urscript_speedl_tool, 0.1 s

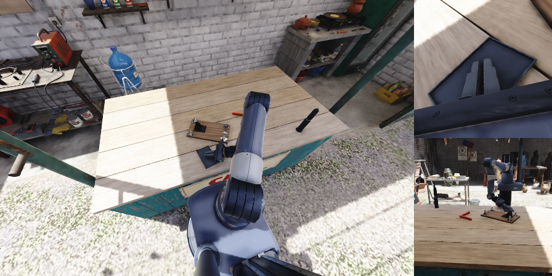R -2 827 437, -88 45 14, 16 0 99, 6. Base. Camera 1604, 0 82 57, 100 0 0

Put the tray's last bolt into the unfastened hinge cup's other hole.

speedl(in_tool([0.044, 0.001, -0.022, 0.00, 0.00, 0.00]), a=5)
rq_move(255)
set_base([0.000, 0.000, 0.00])
